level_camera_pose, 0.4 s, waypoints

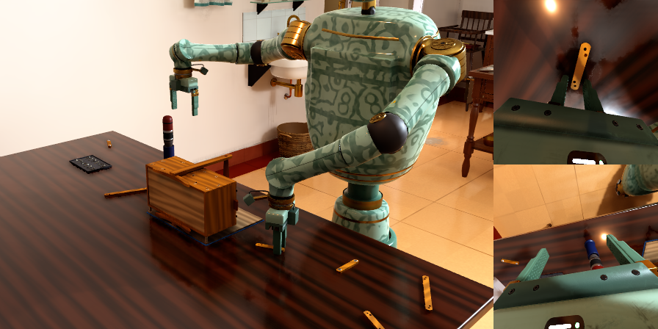R -223 555 2015, 1 100 1, 70 0 -71, 110. L 95 743 1334, 0 100 0, 35 0 94, 29. Base. Camera 757, 0 36 93, 100 -1 0
R444639754501600501570500429110 L524686583500600500535500594029 B500500500

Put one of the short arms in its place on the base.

R444639754500600501570500429110
